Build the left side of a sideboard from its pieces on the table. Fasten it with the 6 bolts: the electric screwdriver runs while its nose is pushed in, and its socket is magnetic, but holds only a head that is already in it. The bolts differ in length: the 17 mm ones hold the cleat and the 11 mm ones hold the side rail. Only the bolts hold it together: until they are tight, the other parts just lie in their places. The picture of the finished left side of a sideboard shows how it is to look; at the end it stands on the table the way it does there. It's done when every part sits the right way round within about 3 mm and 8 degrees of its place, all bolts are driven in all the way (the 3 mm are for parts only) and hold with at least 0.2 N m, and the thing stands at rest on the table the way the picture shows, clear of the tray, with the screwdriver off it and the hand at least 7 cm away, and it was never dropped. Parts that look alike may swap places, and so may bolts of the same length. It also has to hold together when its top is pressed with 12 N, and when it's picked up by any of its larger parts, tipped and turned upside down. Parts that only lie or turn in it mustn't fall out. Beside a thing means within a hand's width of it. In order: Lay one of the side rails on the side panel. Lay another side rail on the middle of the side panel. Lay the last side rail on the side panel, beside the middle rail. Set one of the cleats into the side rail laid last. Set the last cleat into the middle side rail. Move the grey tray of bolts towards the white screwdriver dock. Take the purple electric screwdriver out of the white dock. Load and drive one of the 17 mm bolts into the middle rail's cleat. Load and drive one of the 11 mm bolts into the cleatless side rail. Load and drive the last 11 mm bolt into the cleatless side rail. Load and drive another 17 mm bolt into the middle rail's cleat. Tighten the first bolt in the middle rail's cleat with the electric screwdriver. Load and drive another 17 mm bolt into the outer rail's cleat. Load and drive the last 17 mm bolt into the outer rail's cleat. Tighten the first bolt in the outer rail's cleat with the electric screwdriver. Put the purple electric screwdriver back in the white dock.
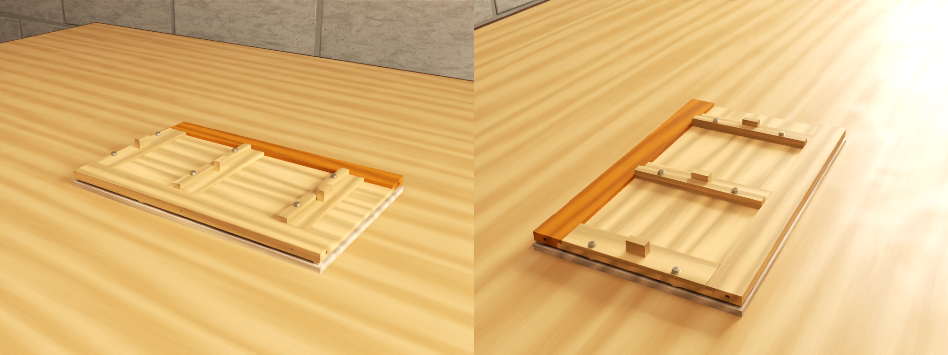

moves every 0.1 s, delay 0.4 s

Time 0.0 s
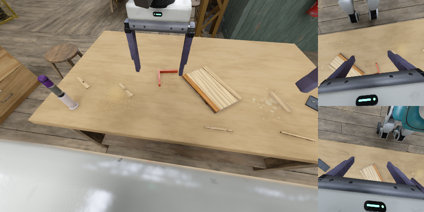C557 R586541286500600500401500514128e618481218 L502564326500600500401500512128e431498304

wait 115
B500500499
R502500498500501500500 L502500500500501500500 B500500491
R505500493500502500500 L509500500500502500500 B500500477
R510500487500504500500 L517500499500504500500 B500500462
R514501483500505500500 L522500498500505500500 B500500450
R513500483500505500500 L521500498500506500500 B500500441
R510500484500505500500 L518500498500505500500 B500500434
R508500487500504500500 L514500498501504500500 B500500430
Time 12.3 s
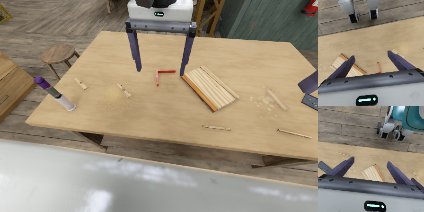C557 R588541284500600500401500516128e620483213 L504564326501600500401501515128e436498306

R506500491499503500500 L510500498 B500500430
B500500434
R498499502500499499500 L498500500 B500500441
R495499507500498499500 L492500501500498500500 B500500451
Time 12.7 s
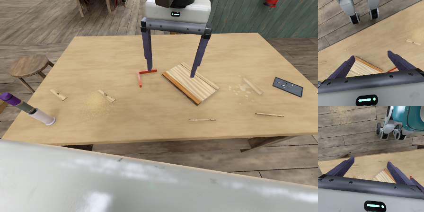C557 R593541277500600501403499524128e624489205 L513564325500600499403500522128e445499307

R492500511500497499500 L486500502500496500500 B500500463
R490500515500495500500 L482500503500495499500e482497498 B500500478
R487500518499494500500 L478500503500495499500 B500500492
R486500518500494500500 L478500502500495500500
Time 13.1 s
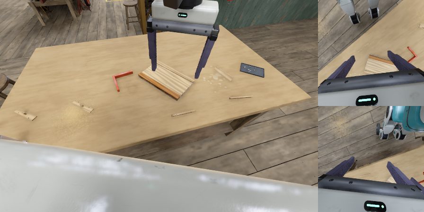C556 R593541277500600501403500525128e623488207 L514564325500600500403500523128e443499306

R489500514500496500500 L482500501499496500500
R495500508500498500500 L490500500499497500500
hold
hold
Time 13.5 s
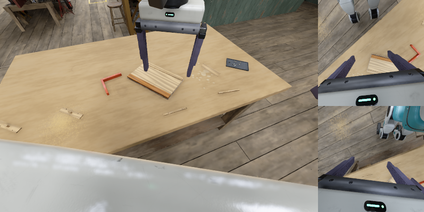C556 R589541283500600500401500517128e620482217 L505564326501600500401501516128e433498304

R499500500 L499500500
hold
hold
hold
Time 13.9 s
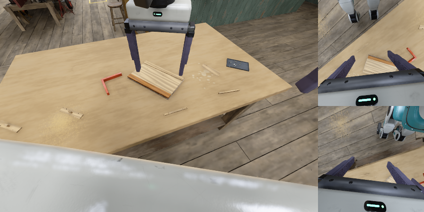C557 R586541286500600500401501514128e619481219 L502564326501600500401501512128e431499304

hold
hold
hold
hold
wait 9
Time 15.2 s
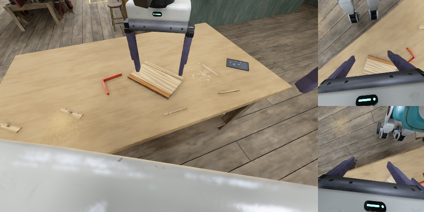C557 R586541286500600500401500514128e619481219 L501564326501600500401501512128e431499304

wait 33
L500500500500500500460
L496501499500500500460
L489503499500500500460
L479506498
L469510496500501500460
L461512495500501500460
L457512495500501500460e460507488
L455512496499501500460
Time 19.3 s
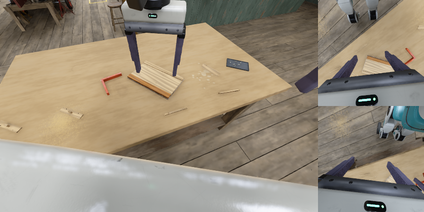C557 R586541286500600500401500514128e619481219 L496566325501600500401501512088e425500304

L454512496499501501460
L453513496500501501472
L453514496
L452514495500501501500e463515474
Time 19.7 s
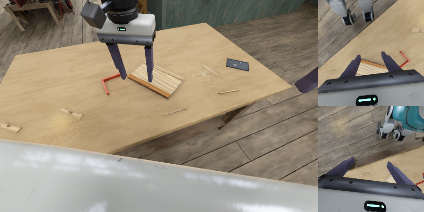C556 R586541286500600500401500514128e619481219 L478571323502600500401502514059e407504298

L450512495
L450510494499501501500
L451510494
L452512495500501501500
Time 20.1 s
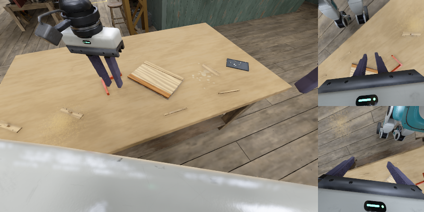C557 R586541286500600500401500514128e619481219 L457577321501600500401501516031e390511288

L452513497
L451513497500501501500
L451512496
L452512495500501501500
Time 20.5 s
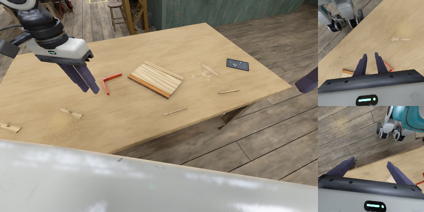C557 R586541286500600500401500514128e619481219 L435582318501600500401501517031e376521273

L454512495
L454514495500501501500
L454515496
L452515497500501500500
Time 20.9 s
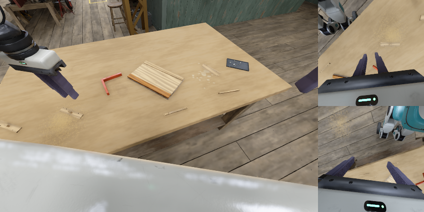C557 R586541286500600500401500514128e619481219 L413588316501600500402501519031e368530257

L450513496e498514478
L449512494500501501500
L450513493
L451513494500501501500e500509486
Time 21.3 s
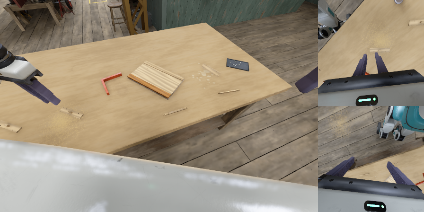C557 R586541286500600500401500514128e619481219 L392594314501600500402501520031e366537245

Re501497500 L452512495500501501500
L452512496500501501500e501504495
L452514496500501501500
L452514497501501501500
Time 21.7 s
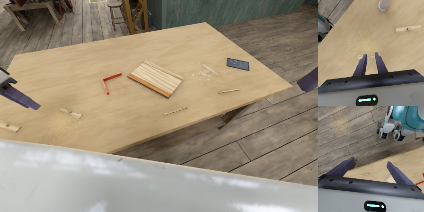C556 R586540286500600500401500514128e618481219 L369599311501600499402502522031e365540237

L452513497
L452512497500501501500
L453512496500502501500
L455512496
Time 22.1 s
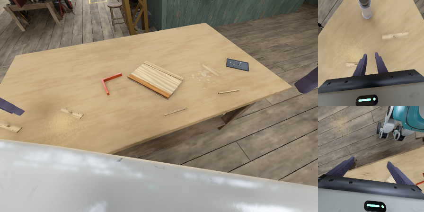C557 R586541286500600500401500514128e619481219 L348606309502600499403502523031e366542236

L458512497
L467514499501501502500
L480518501
L490517502
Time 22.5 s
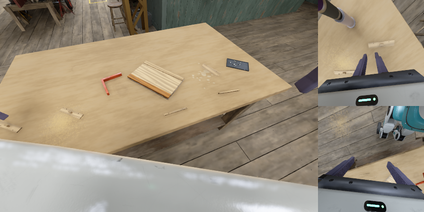C557 R586541286500600500401500514128e619481219 L327612306502600499403502525031e366539243

L496513501
L499508501
hold
hold
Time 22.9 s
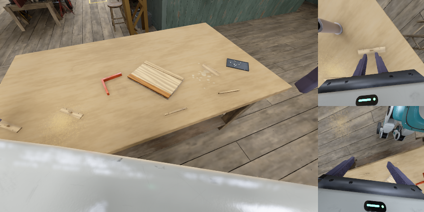C557 R586541286500600500401500514128e619481219 L317619305501600500403501526031e367536251

L500500500
hold
hold
hold
hold
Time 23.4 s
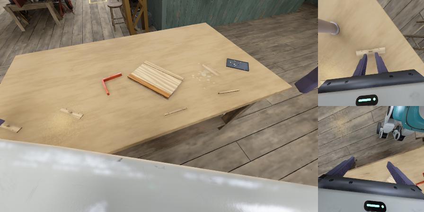C557 R586541286500600500401500514128e619481219 L317621306500600500403500526031e367536252

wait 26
L500502500
L501508500500501500500
L501514499
L501516499499501500500
L500515499
L500511499
L500508499
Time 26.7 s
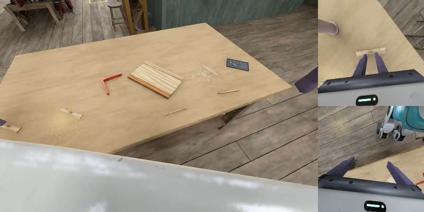C557 R586541286500600500401500514128e619481219 L317624305500600500404500527031e367536253

L500506500
L499505501
L499503500
hold
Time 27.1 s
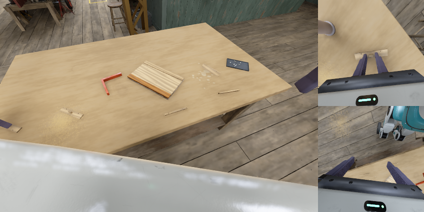C557 R586541286500600500401500514128e619481219 L317630305500600499404500527031e368537256

hold
hold
hold
hold
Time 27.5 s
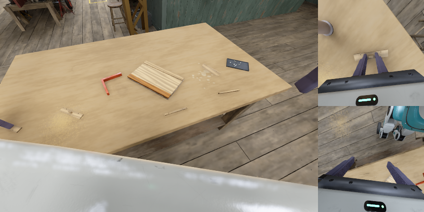C556 R586541286500600500401500514128e619481219 L317631305500600499404500528031e368537257

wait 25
L500500500500500500469
hold
hold
hold
hold
hold
hold
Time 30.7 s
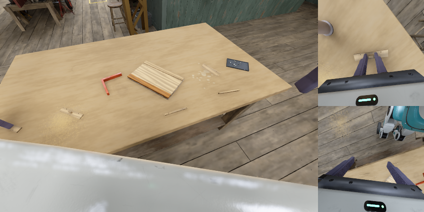C557 R586541286500600500401500514128e619481219 L317631305500600499404500527017e368537257

L500496501
L501489501
L503478500
L505467500
L515464501
L528467502e496502473
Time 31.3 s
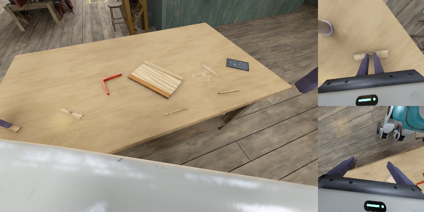C557 R586541286500600500401500514128e619481218 L317629305500600499404500528017e368536255

L538475503
L546485504
L550493503
L552496501
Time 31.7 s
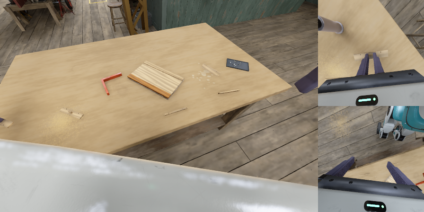C557 R586542286500600500401500514128e619481219 L324615306499600500404500527017e366538244

L551497501
L550498503
L550498504
L551497503
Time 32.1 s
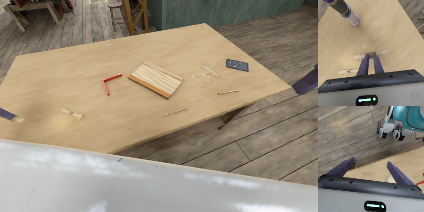C557 R586543286500600500401500514128e619481219 L345610308499600500404499527017e365540235

L551496502
L550496503
L549496503
L549495503e500499515
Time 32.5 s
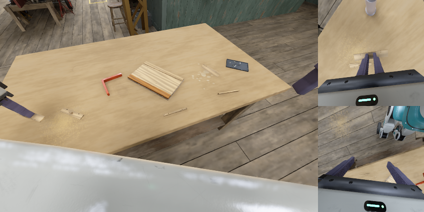C557 R586542286500600500401500514128e619481219 L367609309499600500404499527017e365540235

L550495504
L550494505
L550495506
L550496506
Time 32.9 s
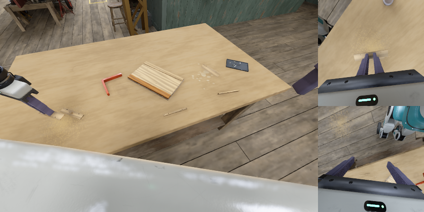C556 R586542286500600500401500514128e619481219 L389606311499600500404499527017e365538241

L550495505
L550494504501500499500
L550495503
L548497502e517489537
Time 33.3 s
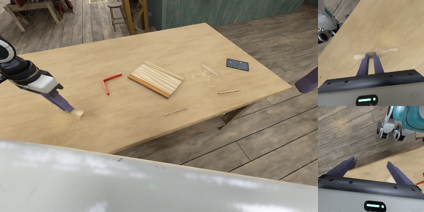C557 R586541286500600500401500514128e619481219 L411603314499600499404500527017e367534255

L541498501
L533499501
L524499502
L516499502
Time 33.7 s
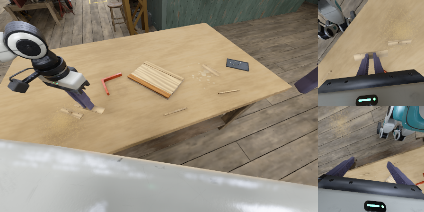C557 R586542286500600500401500514128e619481219 L433602315500600500404500527017e374530272

L509499501
hold
hold
hold
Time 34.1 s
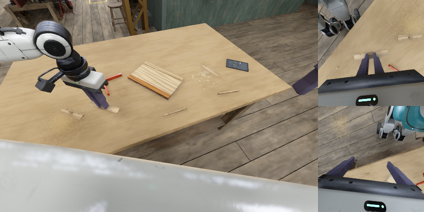C557 R586543286500600500401500514128e619481219 L444602316500600500404500527017e380529281

hold
hold
R501500499 L501500501500501500500 B500500496
R503500496500501500500 L504500502500502500500 B500500487
R506500492500503500500 L510500504500503500500 B500500476
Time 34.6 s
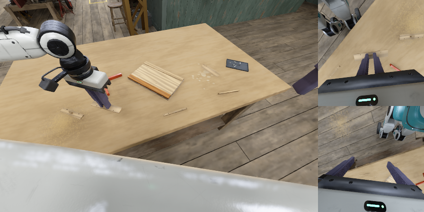C557 R586542286500600500401500514128e619481219 L445602316500600500404500527017e380529282

R509500489500504500500 L514500507500503500500 B500500467
R510500488500504500500 L515500507500504500500 B500500458
R509500488500504500500 L514500506500504500500 B500500450
R508500488500504500500 L514500506501504500500 B500500442
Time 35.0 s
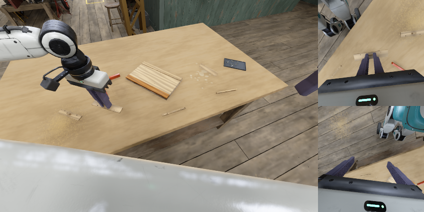C557 R588542285500600500401500516128e620482217 L447602317501600500405501530017e382529284

R508500488500503500500 L513500506501503500500 B500500436
R507500489499503500500 L512500505500503500500 B500500431
R506500491499503499500 L510500504500503500500 B500500427
R504500493500502499500 L508500503 B500500424
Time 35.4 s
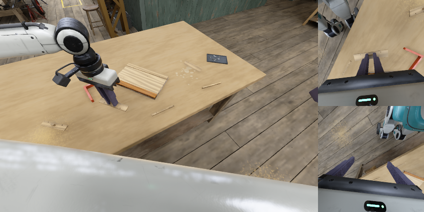C557 R592542279500600500403500523128e623487211 L454602320500600500407500536017e387528289

R503500495500501500500 L506499502501502499500 B500500422
R502500496499501500500 L504499501 B500500422
B500500424
L499500500 B500500426
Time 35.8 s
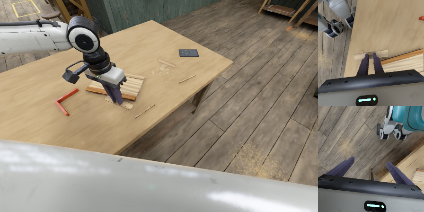C557 R594542275500600500404500526128e625490208 L458602322500600500408500539017e391528293

R499500502 L497500499500499500500 B500500430
R497500504500499500500 L495500498 B500500435
R496500506500498500500 L493500498500498500500 B500500441
R495500508500497499500 L491500497500497500500 B500500448
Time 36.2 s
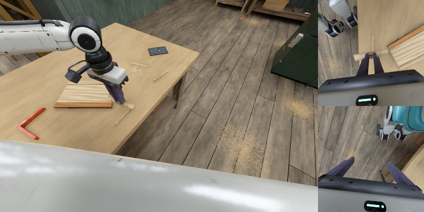C557 R595542274500600500404500527128e625491207 L459602323501600500409501540017e391528294

R494500509500497500500 L489500496500497500500 B500500456
R493499511500497500500 L488500495500497500500 B500500465
R492499512500496500500 L487500494500497500500 B500500474
R491500512500496500500 L485500494500496500500 B500500484
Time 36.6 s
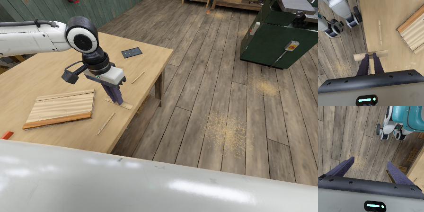C556 R593543277500600499403501525128e624489210 L456602322501600500407501537017e388528291

R490500513501496500500 L485500493499496500500
R490500513500496500500 L486500493499496500500 B505500499
R492500510500497500500 L488500494500497500500 B514500500
R496501507 L493501498500498500500 B525500500
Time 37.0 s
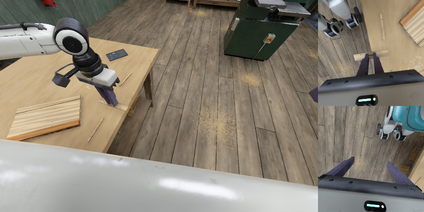C557 R590542282500600499402500519128e622485215 L450602319501600500405500533017e384529286

R499501505500499500500 L497501500 B535500501
B543500501
B550500501
B556500501
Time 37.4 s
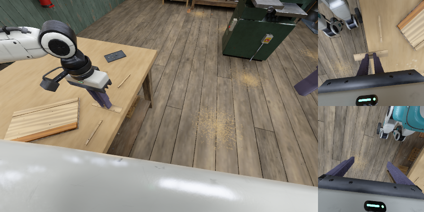C556 R586542286501600500401501515128e619482219 L446602317501600501404501528017e380530282

B561500501
B564500500
B566500500
B566500501
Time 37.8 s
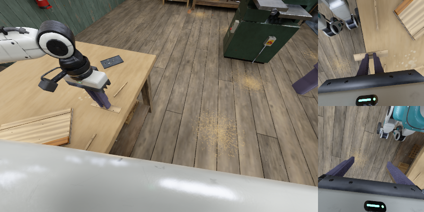C556 R586542287501600500401501514128e619481219 L445602316501600500404501528017e380530281

B564500502
R499500500 L499500499 B560500501
B555500501
L500499499 B550500501
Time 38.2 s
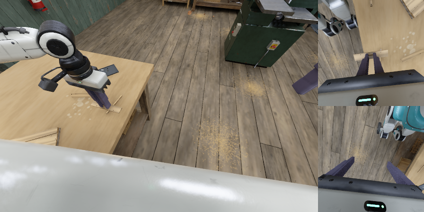C557 R586542286501600500401501514128e619481219 L445602316501600500404501528017e380530281

B543500500
R501500499 L501500500 B534500500
B524500500
B515500501
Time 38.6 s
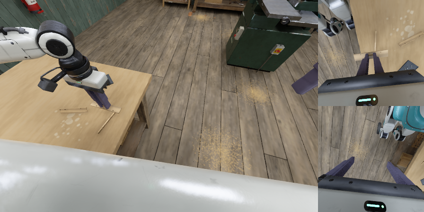C557 R586542287501600499401501514128e619481219 L445602316501600500404501528017e380530281

hold
R499499500 L498499499 B500500504
R497499502501499500500 L496499497500499500500 B499500510
R495500506500498500500 L493500496500498500500 B500500518
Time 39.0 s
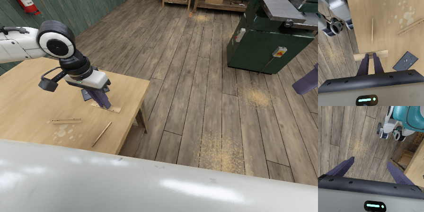C557 R586543286501600499401501514128e619481219 L445602316501600500404501528017e380530281

R493501509500497500500 L490501496500497500500 B500500526
R492500509500497500500 L489500495500497500500 B501500533
R492499508500497500500 L489499493500497500500 B501500539
R492500509500497500500 L491500494500497500500 B500500545
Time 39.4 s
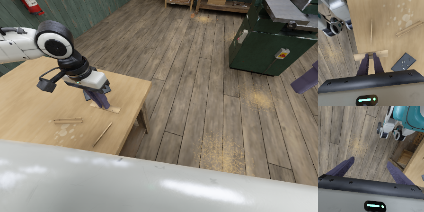C556 R585542288501600500401501513128e618481221 L443602315501600500404501526017e378530280

R492500508500497500500 L491501495500497500500 B500500550
R493500506500497500500 L491500494500497500500 B500500556
R494500507 L492500494500497500500 B500500561
R493500507501498501500 L492500495 B500500566
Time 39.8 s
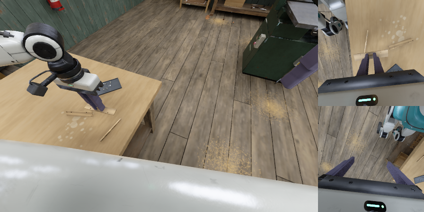C557 R581542292501600499400501508128e616478225 L439602312501600500402501522017e375531274

R493500506501497501500 L492500495499498501500 B500500570
R495500505500498500500 L493500495499498501500 B500500574
R496500505500499500500 L494500496500498500500 B500500576
R496500504500499500500 L495500497 B500500578
